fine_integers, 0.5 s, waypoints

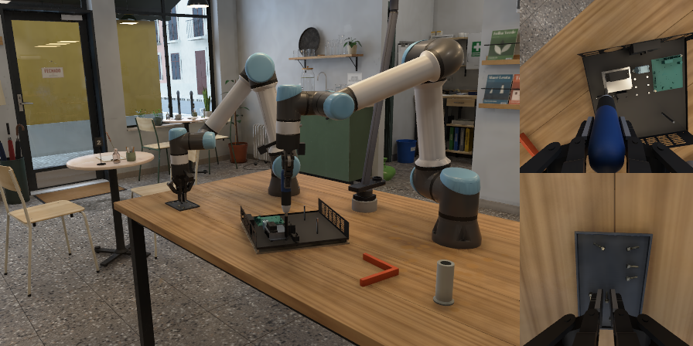R 501 -594 39, 0 0 -100, 100 -2 0, 9. L 478 66 222, 3 -3 -100, -61 -79 0, 32. Camera 1423 1109 567, -61 -76 -22, -78 63 -3
50120,-59379,3870,22450,21942,-61,891,47811,6591,22208,29601,-10039,531,3236

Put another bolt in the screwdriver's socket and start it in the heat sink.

50248,-59223,3270,22831,21547,-62,900,47813,6592,21608,29599,-10034,584,0
